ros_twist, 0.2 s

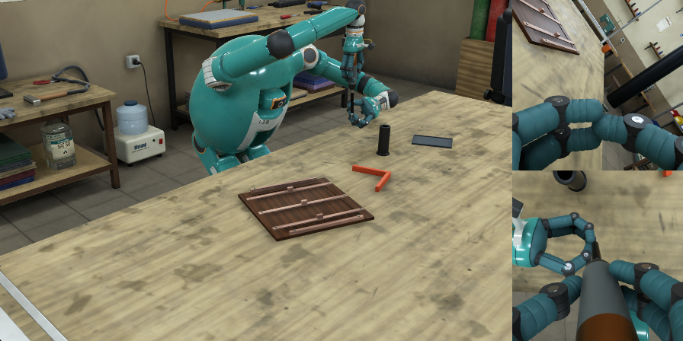R 467 76 285, 0 5 -100, 8 -100 -5, 20, tips 0 -19 145, 12 17 146, -12 20 147. L 458 86 130, -4 -100 -8, -63 -4 78, 0, tips 0 5 129, 12 -5 130, -12 -4 131. Base. Camera 1660 -1545 813, -66 63 -41, 69 72 -1

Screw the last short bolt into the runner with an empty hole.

right_twist: {linear: {x: 0.000, y: 0.000, z: 0.000}, angular: {x: 0.00, y: 0.00, z: 0.00}}
right_gripper: {position: 0.005}
right_thumb: {thumb_x: 0.000, thumb_y: 0.000, thumb_z: 0.000}
right_index: {index_x: 0.000, index_y: 0.000, index_z: 0.000}
right_middle: {middle_x: 0.000, middle_y: 0.000, middle_z: 0.000}
left_twist: {linear: {x: 0.001, y: 0.002, z: -0.025}, angular: {x: 0.00, y: 0.00, z: 0.00}}
left_gripper: {position: 0.000}
left_thumb: {thumb_x: 0.000, thumb_y: 0.000, thumb_z: 0.000}
left_index: {index_x: 0.000, index_y: 0.000, index_z: 0.000}
left_middle: {middle_x: 0.000, middle_y: 0.000, middle_z: 0.000}
cmd_vel: {linear: {x: 0.000, y: 0.000}, angular: {z: 0.00}}
